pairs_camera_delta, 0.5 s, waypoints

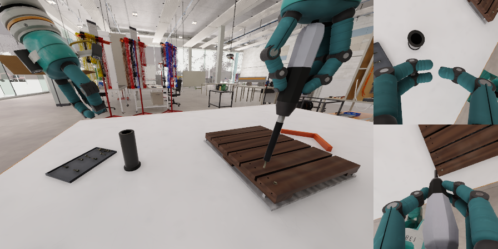R 173 -68 206, -6 94 33, 100 7 0, 18, tips 0 -17 144, 12 18 146, -12 18 146. L -181 -20 260, 42 84 35, 70 -6 -71, 8, tips 0 13 129, 12 -12 131, -12 -12 130. Base. Head -4 20. Camera 247, 0 -94 -34

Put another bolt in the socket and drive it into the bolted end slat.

R: position x=+6 y=+17 z=+5 rotation rx=+0.3 ry=-3.3 rz=-6.1 grip=-15 thumb thumb_x=+0 thumb_y=+27 thumb_z=-13 index index_x=+0 index_y=-23 index_z=-9 middle middle_x=+0 middle_y=-24 middle_z=-11 | L: position x=-94 y=-2 z=+42 rotation rx=+2.2 ry=+2.5 rz=+30.5 grip=-1 thumb thumb_x=+0 thumb_y=-1 thumb_z=+0 index index_x=+0 index_y=+0 index_z=+0 middle middle_x=+0 middle_y=+0 middle_z=+0 | base forward=+0 left=+0 turn_left=+0.0 | head pan=+0.1 tilt=+0.0
